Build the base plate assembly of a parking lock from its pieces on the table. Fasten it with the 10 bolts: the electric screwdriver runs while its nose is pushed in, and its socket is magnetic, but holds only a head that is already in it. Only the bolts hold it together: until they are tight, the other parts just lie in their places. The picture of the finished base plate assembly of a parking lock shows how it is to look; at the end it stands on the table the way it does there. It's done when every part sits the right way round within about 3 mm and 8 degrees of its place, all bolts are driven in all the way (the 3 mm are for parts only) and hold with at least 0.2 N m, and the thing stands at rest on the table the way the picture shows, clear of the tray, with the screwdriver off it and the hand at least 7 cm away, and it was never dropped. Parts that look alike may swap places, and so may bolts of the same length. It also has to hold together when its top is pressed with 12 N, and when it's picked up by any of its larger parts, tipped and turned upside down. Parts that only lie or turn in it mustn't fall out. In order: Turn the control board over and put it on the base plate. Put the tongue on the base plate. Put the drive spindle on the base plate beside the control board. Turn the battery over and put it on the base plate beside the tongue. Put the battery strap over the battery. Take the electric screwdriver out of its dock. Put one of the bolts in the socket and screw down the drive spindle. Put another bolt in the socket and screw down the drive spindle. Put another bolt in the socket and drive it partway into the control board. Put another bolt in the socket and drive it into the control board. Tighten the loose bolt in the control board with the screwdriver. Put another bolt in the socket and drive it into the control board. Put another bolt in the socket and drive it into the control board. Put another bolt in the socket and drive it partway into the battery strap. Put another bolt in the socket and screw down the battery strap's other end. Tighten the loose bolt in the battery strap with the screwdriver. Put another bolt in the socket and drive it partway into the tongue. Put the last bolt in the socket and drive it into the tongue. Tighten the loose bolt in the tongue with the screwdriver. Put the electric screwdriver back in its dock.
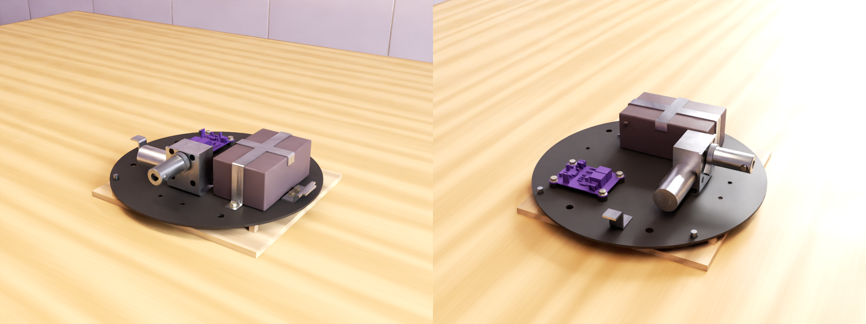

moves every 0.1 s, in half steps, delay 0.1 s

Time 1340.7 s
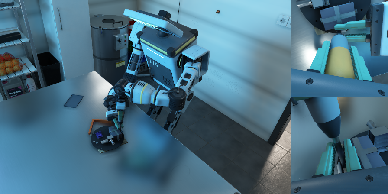C536 R476756511542525412410499457018e483741631 L476734513496600500492500600034e553680493

hold
L500494500500498500500
L500494500500482500500
L500494500501460502500
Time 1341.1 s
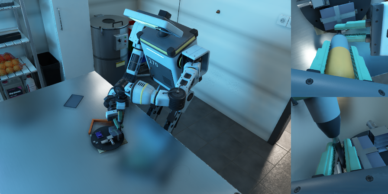C536 R476756511542525413410499457018e483741631 L476734513496600500492500600034e553680493

L500494500501432502500e502498499
L500494500501408502500
L500494500501394502500
L500494500501390502500
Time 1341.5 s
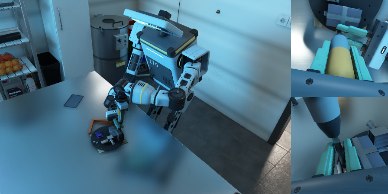C536 R476756511542525413410499457018e483741631 L476734513496600499447499585034e552680493

L500494500503390500500e497502502
L500494500503388500500
L500494500503388500500
L500494500500390500500
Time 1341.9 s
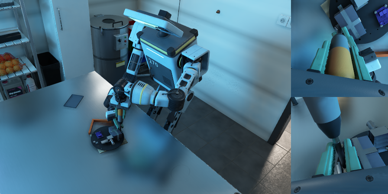C536 R476755511542525413410499457018e482741631 L476734513498600499402498517034e552682494

L500494500501390502500e497504502
L502494499503390500500
L502494499503390500500
L501494502503390500500
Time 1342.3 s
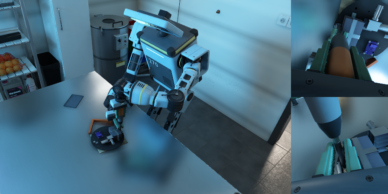C536 R476755511542525413410499457018e483741631 L476734513499600499421499439034e551684494

L501494502502390499500e498506501
L500494500502388499500
L500494500503388500500
L501494502503390500500e501508502
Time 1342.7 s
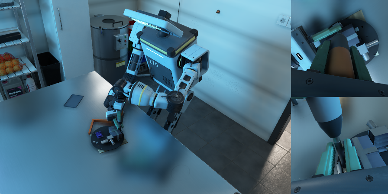C536 R476756511542525413410499457018e483741631 L476734513500600500492500400034e551687495

L501494502503390500500
L500494503503390500500
L498494501503390500500
L498494501503390500500e501510502
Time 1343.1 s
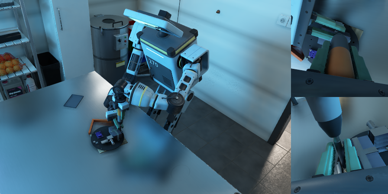C536 R476756511542525413410499457018e482741631 L476734513499600501568502427034e551690496

L501494502503390500500
L501494502504388502500
L501494502504388502500e504512505
L500494503503390500500
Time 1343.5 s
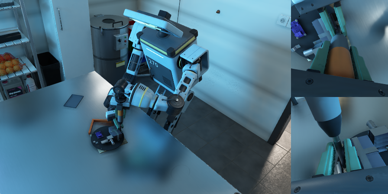C536 R476756511542525413410499457018e482741631 L476734513497600502600503502034e552693496

L500494503503406500500
L500494500501430502500
L500494500501458502500
hold
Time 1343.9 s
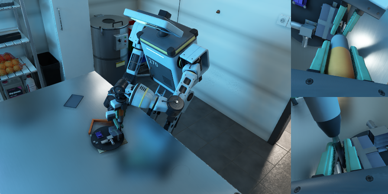C536 R476756511542525413410499457018e483741631 L476734513497600501579502561034e552696498

hold
hold
hold
hold
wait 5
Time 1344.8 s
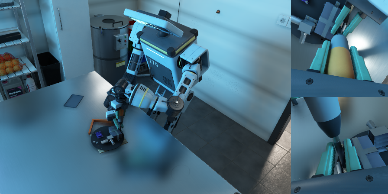C536 R476756511542525413410499457018e483741631 L476734513497600501571502570034e552696498

hold
hold
R501500502500500500483
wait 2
L501496502
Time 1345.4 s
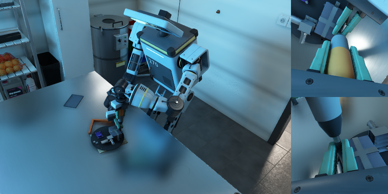C536 R476756511542525413410499457011e483741631 L476734513497600501571502570034e552696498

hold
hold
hold
hold
hold
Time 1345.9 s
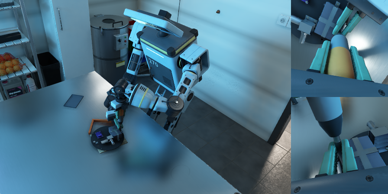C536 R476756511541525412410498457010e483741631 L476734513497600501571502570034e552696498

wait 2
L501496502500504503500
L501496502500520503500
L500496500498542501500e504488492
L500496500498564501500
L501496502498580501500
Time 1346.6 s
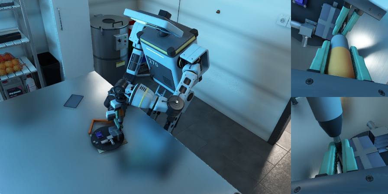C536 R476756511541525412410498457010e483741631 L476734513497600501578502562034e552695497

L503496500498586501500
L503496500498586501500
L503496500498586501500e502482493
L501496502498584501500
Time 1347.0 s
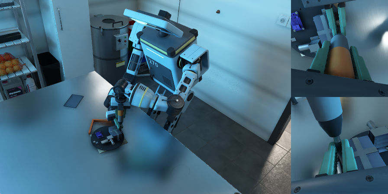C536 R476756511541525412410498457010e483741631 L476734513497600502600503500034e552693496

L501496502497584500500
L501496502497586500500
L501496502497586500500
L501496502499584498500
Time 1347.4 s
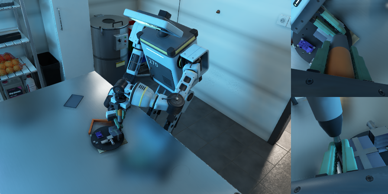C536 R476756511541525412410498457010e483741631 L476734513498600501580502440034e552690496

L501496502499586498500e499482496
L501496502497586500500
L501496502497586500500
L500496500499586498500
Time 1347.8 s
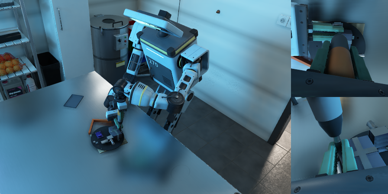C536 R476756511541525412410498457010e483741631 L476734513499600500528501404034e552688495

L500496500499586498500
L501496502497584500500
L501496502497584500500e500486497
L500496500497580500500
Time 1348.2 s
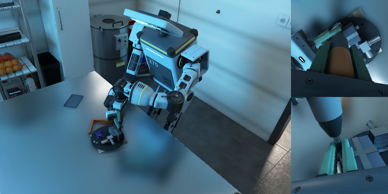C536 R476756511541525412410499457010e483741631 L476734513499600499464499407034e551686495

L500496500499566498500
L501496502499544498500
L501496502500522500500
hold
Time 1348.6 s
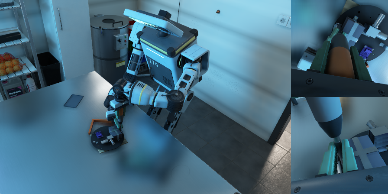C536 R476756512541525412410499457011e483741631 L476734513499600499425498434034e551684494

hold
hold
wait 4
R499500498502500499514 L501496502500500500500
R499500498502500499507
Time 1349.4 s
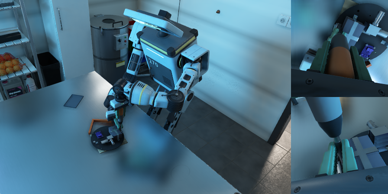C536 R476756511542525412410499457011e483741631 L476734513499600499423498436034e551684494

hold
hold
R501498502
hold
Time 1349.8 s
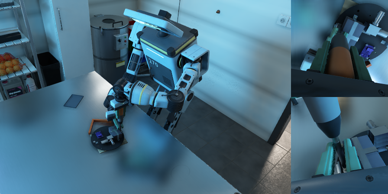C536 R476756511542525413410500457018e482741631 L476734513499600499423498436034e551684494

hold
hold
hold
hold
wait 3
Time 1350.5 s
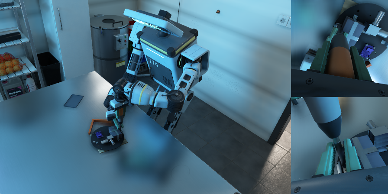C536 R476756511542525413410500457018e482741631 L476734513499600499423498436034e551684494

hold
hold
hold
hold
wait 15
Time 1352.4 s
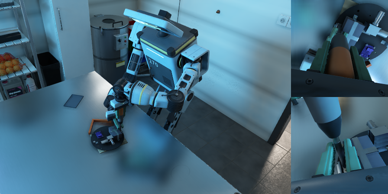C536 R476756511542525413410500457018e482741631 L476734513499600499423498436034e551684494

hold
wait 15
R500500500500500500483
hold
hold
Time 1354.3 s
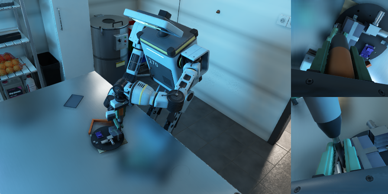C536 R476756511542525413410500457017e482741631 L476734513499600499423498436034e551684494

hold
hold
hold
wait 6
L501496502500514500500
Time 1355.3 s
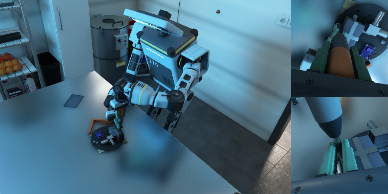C536 R476756511542525413410499457011e482741631 L476734513499600499423498436034e551684494

L500496500500532500500
L500496500497554500500
L501496502497572500500e502486496
L501496502497580500500
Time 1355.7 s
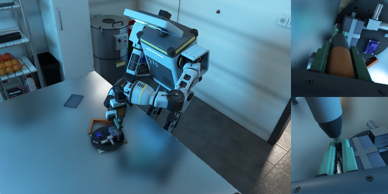C536 R476756511542525413410499457011e482741631 L476734513499600499414498450034e551684494

R500500500500502497500 L501496502497582500500
L501496502497584500500
L501496502498584501500
L503496500498584501500
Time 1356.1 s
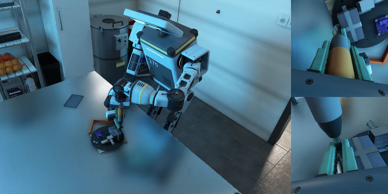C536 R476756511541525412410499457011e483741631 L476734513498600498400498507034e551682494

L501496502498584501500e505488496
L500496500497584500500
L500496500497582500500
L500496500498582501500
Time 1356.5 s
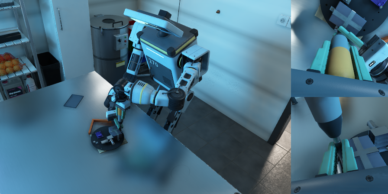C536 R477756511541525412410498457011e483741631 L476734513497600499429499570034e552680493

L503496500498582501500
L503496500498570501500
L500496500498552501500e505490496
L500496500498530501500
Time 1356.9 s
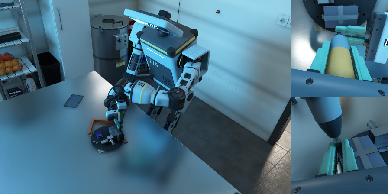C536 R477756511541525412410498457011e483741631 L476734513496600499479500598034e552680493

hold
hold
hold
hold
hold
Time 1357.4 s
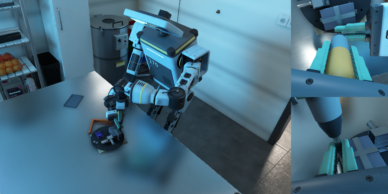C536 R477756511541525412410499457011e483741631 L476734513497600500492500600034e552679493

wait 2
R498500501500500497515 L502494499
R498500501500500497507
hold
L500494500
hold
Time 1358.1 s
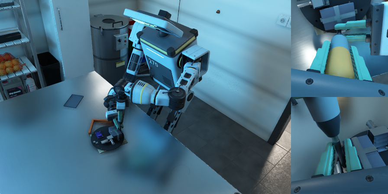C536 R476756511541525412410499457018e483741631 L476734513496600500492500600034e553679493

hold
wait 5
R500498500
L500494500500484503500
L500494500501460502500
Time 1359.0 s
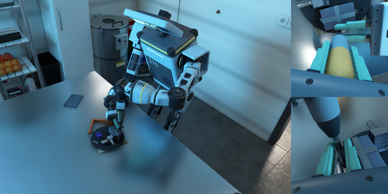C536 R476756511541525412410500457018e483741631 L476734513496600500490500600034e552679493

L500494500501432502500
L503494500501408502500
L503494500501394502500e500502500
L500494500503388500500
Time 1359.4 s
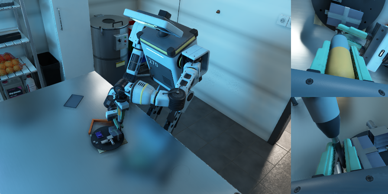C536 R476756511541525412410500457018e483741631 L476734513496600499447499585034e553681493

L500494500503388500500
L501494502502390499500
L501494502502390499500e497502502
L501494502503390500500
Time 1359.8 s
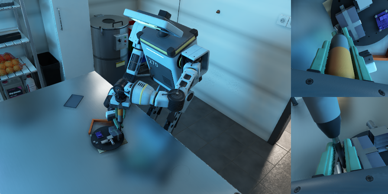C536 R476756511541525412410500457018e483741631 L476734513497600498402498518034e552682494

L501494502503390500500
L501494502503388500500
L501494502503390500500e497504502
L501494502503390500500
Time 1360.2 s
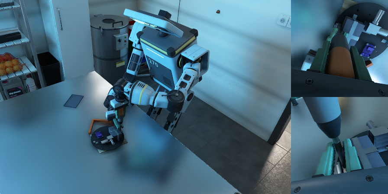C536 R476756511541525412410500457018e483741631 L476734513499600499421498439034e551684494

L501494502504388499500
L501494502504388499500
L501494502504390499500e500506500
L501494502504390499500
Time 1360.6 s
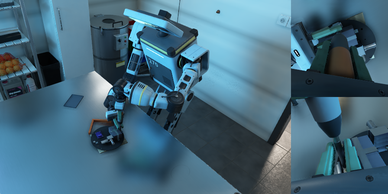C536 R476756511541525412410500457018e483741631 L476734513499600500503500400034e551687495

L501494502504390499500
L501494502503390500500
L501494502503390500500e502508503
L500494500504390502500
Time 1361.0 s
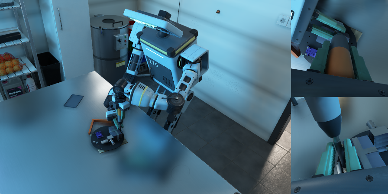C536 R476756511541525412410500457018e483741631 L476734513498600501575502434034e552690495

L500494500504388502500
L498494501503388500500
L498494501503390500500e500510503
L498492501503392500500
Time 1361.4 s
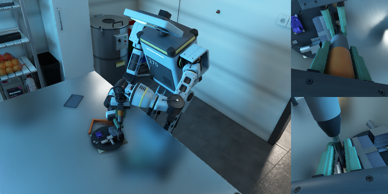C536 R476756511541525412410500457018e483741631 L476734513498600501599502512034e552693497

L500492500502406503500
L500494500501428502500
L500494500501456502500
hold
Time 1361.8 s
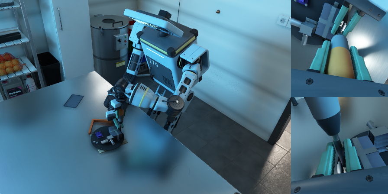C536 R476755511541525412410500457018e483741631 L476733513496600501576502565034e552695497

hold
hold
hold
hold
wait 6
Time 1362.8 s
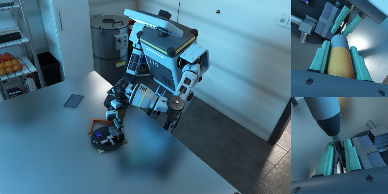C536 R476756511541525412410500457018e483741631 L476733513496600501571502570034e552696498

hold
hold
hold
hold
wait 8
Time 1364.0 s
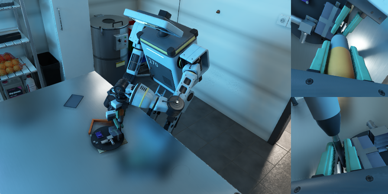C536 R476756511541525412410500457018e483741631 L476733513496600501571502570034e552696498

hold
hold
hold
hold
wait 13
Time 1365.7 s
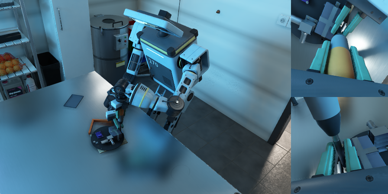C536 R476756511541525412410500457018e483741631 L476733513496600501571502570034e552696498

hold
hold
hold
hold
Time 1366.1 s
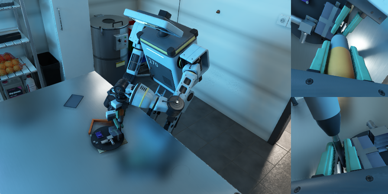C536 R476756511541525412410500457018e483741631 L476733513496600501571502570034e552696498

hold
L498496501
L498494501
L500494500
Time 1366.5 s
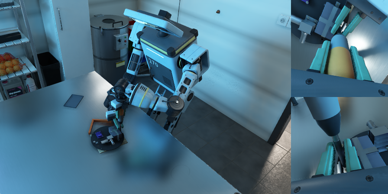C536 R476756511541525412410500457018e483741631 L476733513496600501571502570034e552696498

L500494500
L500492500
hold
L500492500
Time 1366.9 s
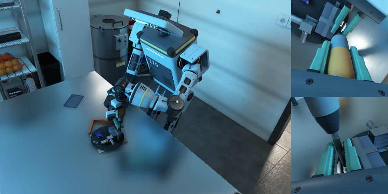C536 R476756511541525412410500457018e483741631 L476732513496600501571502570034e552695498

L500492500
L500492500
L500492500
L500492500
